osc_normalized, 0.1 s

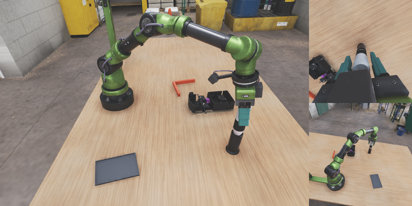R 500 -317 168, 17 -4 -98, -26 -97 0, 54. Camera 260 -793 579, -7 80 -60, 100 5 -5

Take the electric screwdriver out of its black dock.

[-0.001, -0.001, -0.018, 0.000, 0.000, 0.000, -0.14]
